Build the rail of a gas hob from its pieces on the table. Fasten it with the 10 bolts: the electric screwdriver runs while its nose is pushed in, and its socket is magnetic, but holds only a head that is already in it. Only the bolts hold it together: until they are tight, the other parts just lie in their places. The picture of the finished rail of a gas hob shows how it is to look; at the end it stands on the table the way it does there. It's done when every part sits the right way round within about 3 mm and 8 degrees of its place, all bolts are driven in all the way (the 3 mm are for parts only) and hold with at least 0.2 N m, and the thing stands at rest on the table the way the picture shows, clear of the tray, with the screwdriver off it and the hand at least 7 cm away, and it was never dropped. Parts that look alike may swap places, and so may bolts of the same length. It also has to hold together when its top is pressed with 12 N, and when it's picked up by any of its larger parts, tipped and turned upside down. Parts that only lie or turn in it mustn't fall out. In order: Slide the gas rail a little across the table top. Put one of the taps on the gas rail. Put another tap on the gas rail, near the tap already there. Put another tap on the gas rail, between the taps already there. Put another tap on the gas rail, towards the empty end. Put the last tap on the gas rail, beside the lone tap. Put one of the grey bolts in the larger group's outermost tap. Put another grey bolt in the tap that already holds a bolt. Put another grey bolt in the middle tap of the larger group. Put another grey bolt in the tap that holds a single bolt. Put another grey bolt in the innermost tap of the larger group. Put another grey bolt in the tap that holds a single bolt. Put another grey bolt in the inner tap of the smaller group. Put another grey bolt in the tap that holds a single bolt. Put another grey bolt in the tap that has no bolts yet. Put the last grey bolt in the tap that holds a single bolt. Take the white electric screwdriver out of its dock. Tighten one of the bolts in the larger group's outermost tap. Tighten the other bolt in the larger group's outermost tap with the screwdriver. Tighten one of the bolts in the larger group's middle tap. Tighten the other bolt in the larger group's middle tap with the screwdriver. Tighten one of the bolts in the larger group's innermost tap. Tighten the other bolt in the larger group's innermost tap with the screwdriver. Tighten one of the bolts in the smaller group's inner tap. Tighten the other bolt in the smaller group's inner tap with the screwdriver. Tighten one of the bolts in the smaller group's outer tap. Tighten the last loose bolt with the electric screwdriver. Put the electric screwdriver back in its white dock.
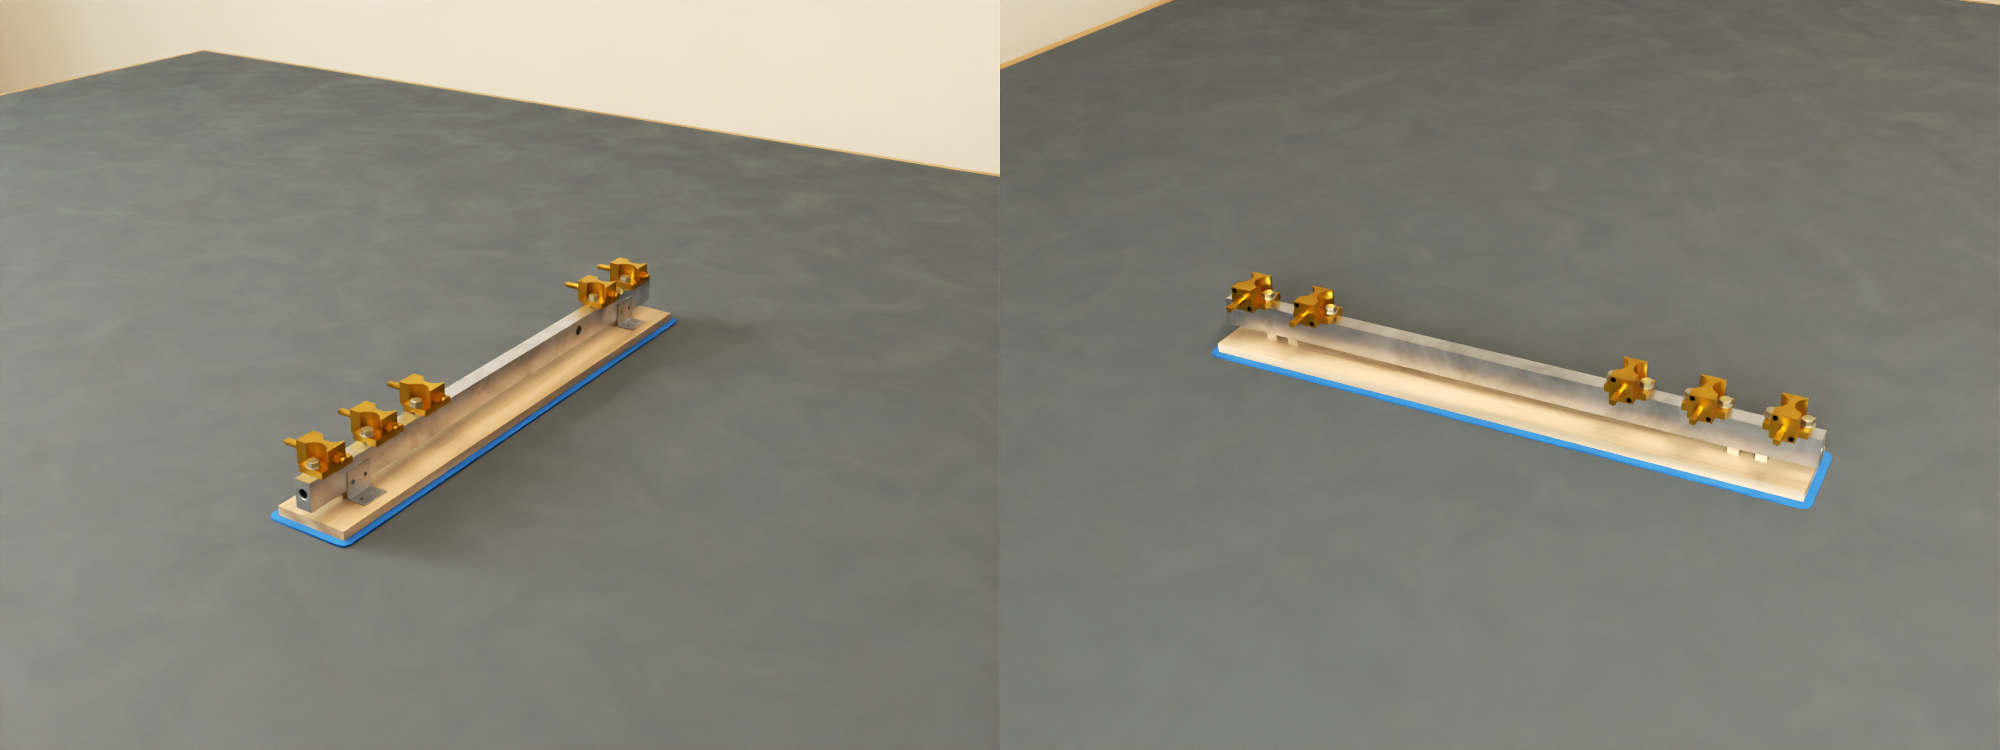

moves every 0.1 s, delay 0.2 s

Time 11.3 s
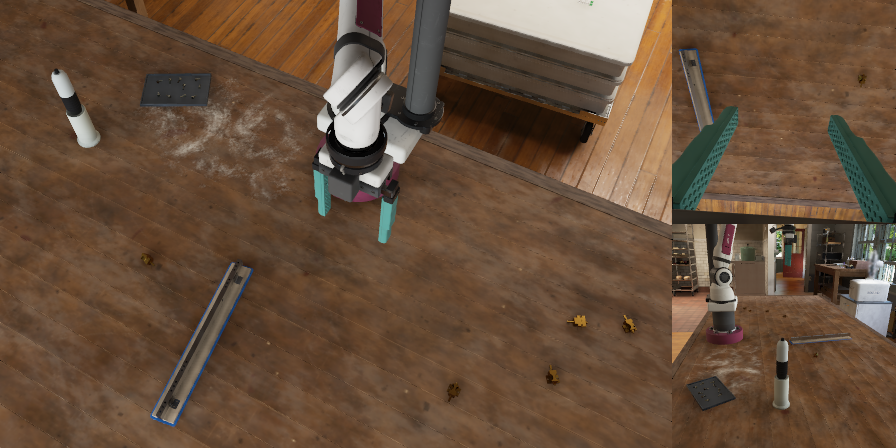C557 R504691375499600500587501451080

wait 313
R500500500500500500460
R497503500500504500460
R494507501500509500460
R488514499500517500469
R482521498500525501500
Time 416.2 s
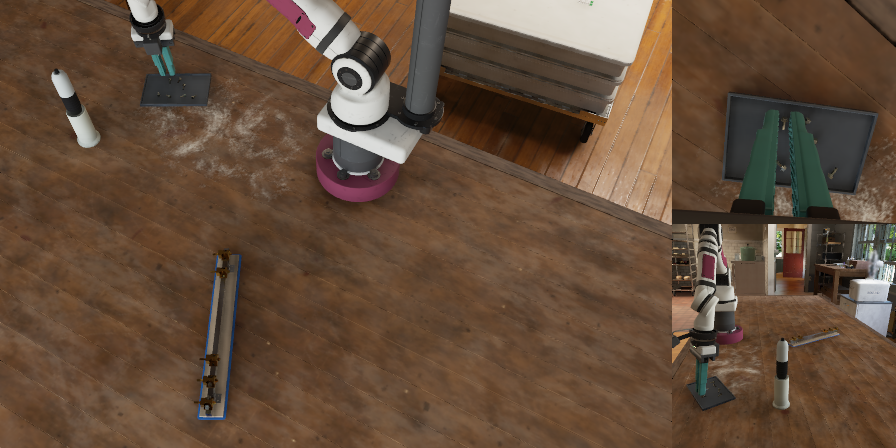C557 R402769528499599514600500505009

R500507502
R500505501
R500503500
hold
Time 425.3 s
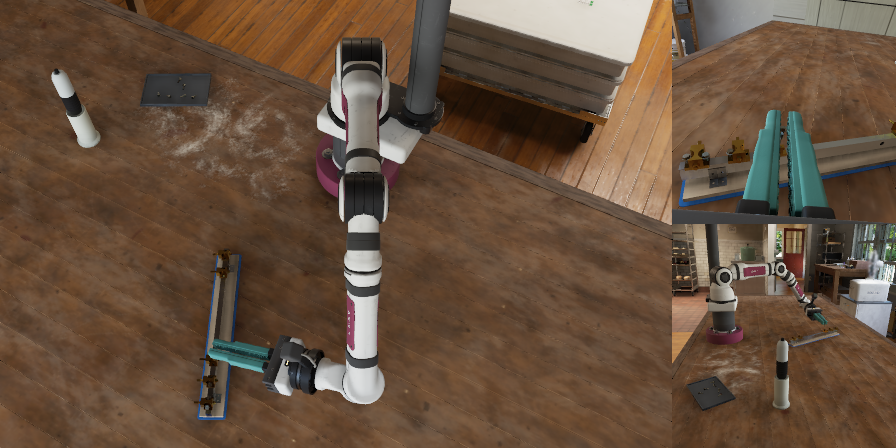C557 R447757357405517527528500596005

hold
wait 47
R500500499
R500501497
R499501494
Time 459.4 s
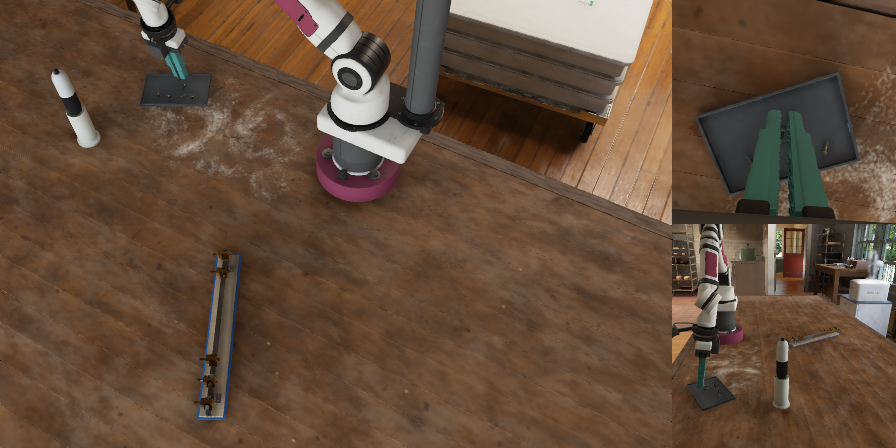C557 R411767522506598518594501466005

R512496453507485489500
R512497451508485489500
R511497451510484490500
R510497452511484492500
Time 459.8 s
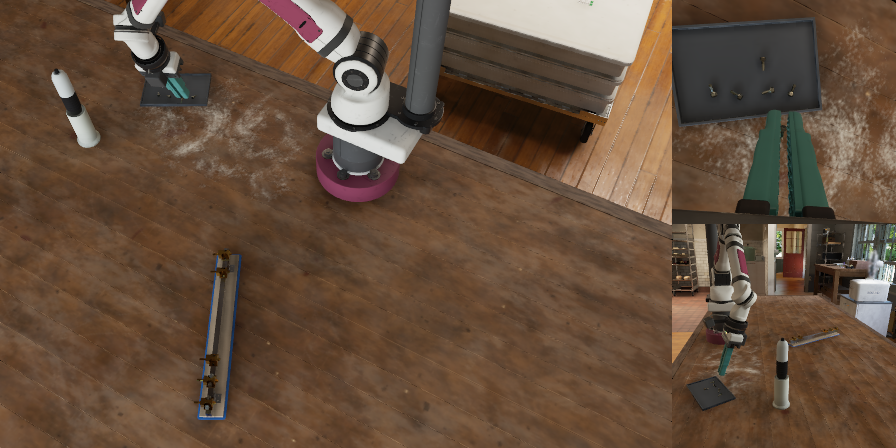C557 R415765502515593532598489487005

R510497452511484494500
R511497452512483495500
R511497452512483496500
R510497453512483498500
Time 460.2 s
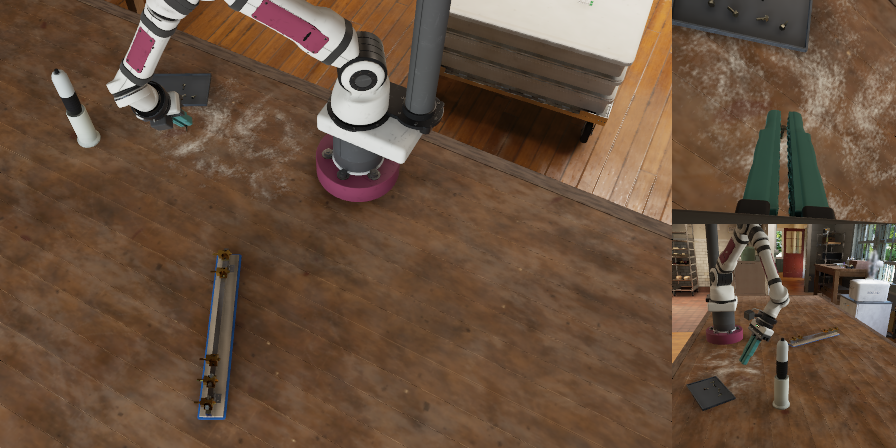C557 R420763481513584553598480509005

R510497454512482500500
R510496453512482501500
R510497452512481503500
R511498451511481504500
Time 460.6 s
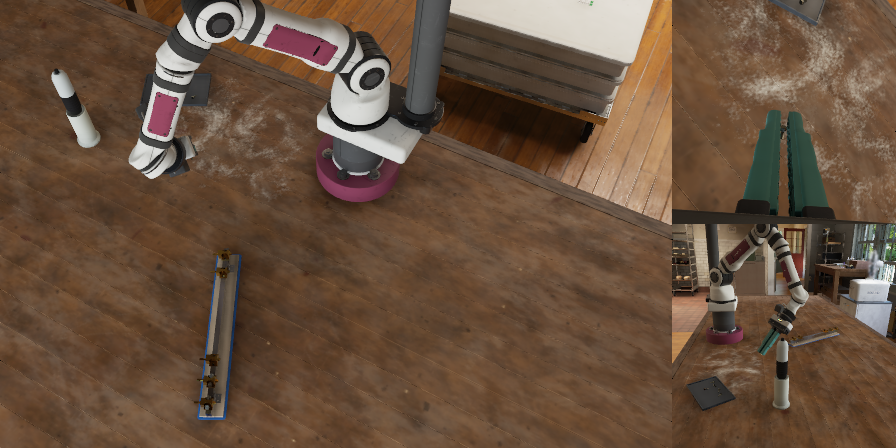C557 R424761460496572570592476530005

R512499451510480505500
R512500451509479507500
R510499451508479508500
R508497451507479508500
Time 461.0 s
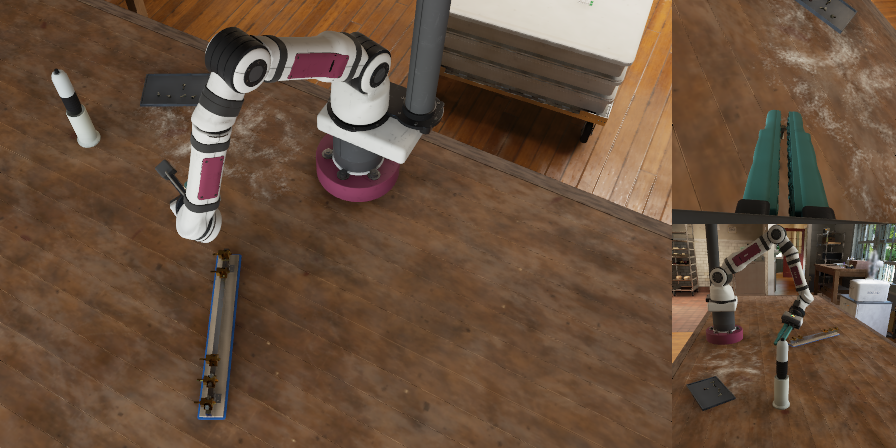C557 R429760439467558575581477554005

R506496452506478509500
R506497452505477510500
R507498451503476511500
R507497450501475510500
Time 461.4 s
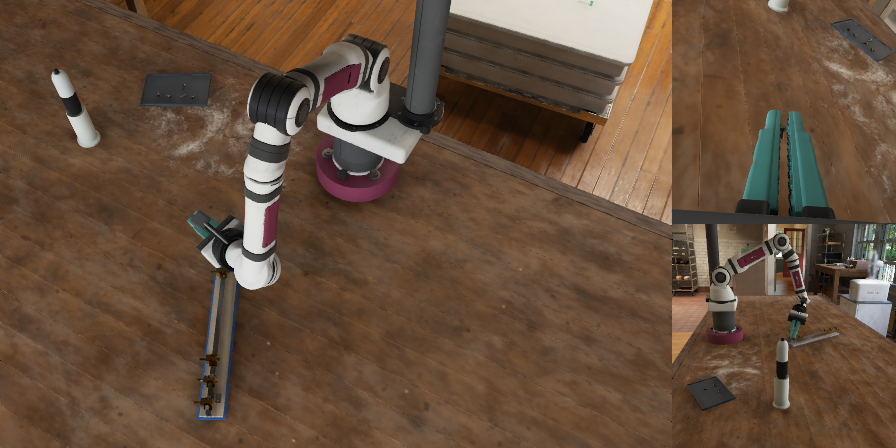C557 R433758415433542561560482578005

R509497450500475510500
R511497450499474510500
R511497450497473509500
R510496451496473508500
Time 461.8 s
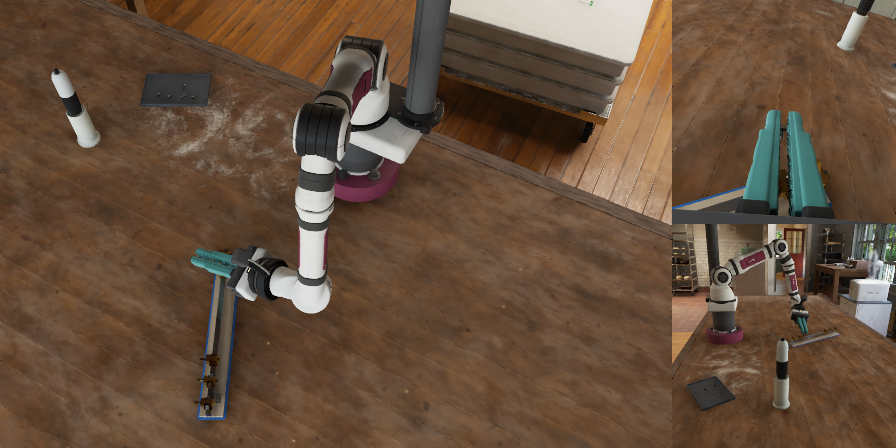C557 R437757396412531535533488594005

R509496452495474508500
R509497454494474507500
R508500461495477505500
R507505470496482503500
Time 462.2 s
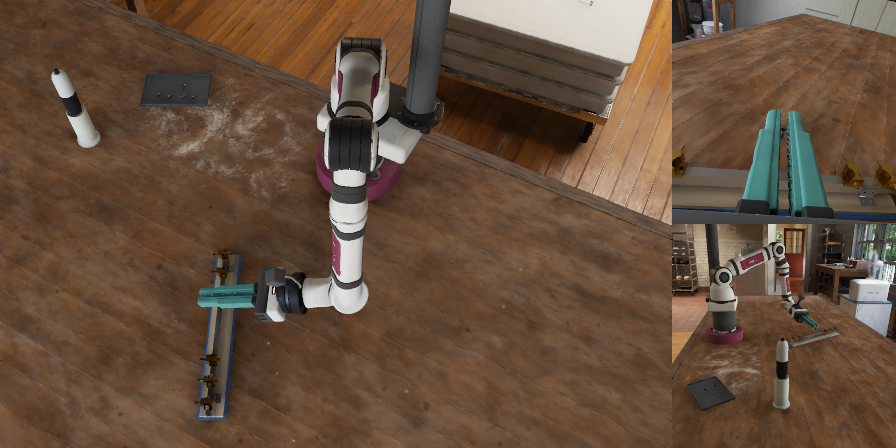C557 R441755375402521497496497600005

R504507481497488501500
R502507491
R500505497500498500500
hold
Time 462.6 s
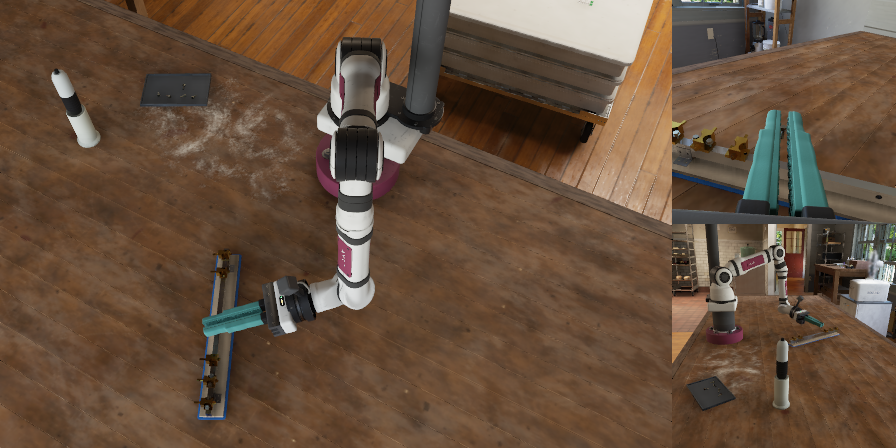C557 R443758366404518479478500598005

hold
hold
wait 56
R501500499
R502500495
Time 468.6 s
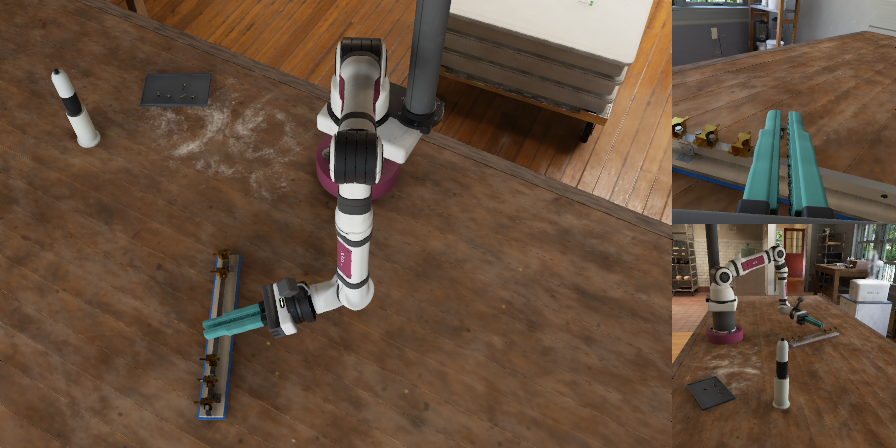C557 R443758366404518478478500598005

R503501490
R504502483
R504502479
R503502479
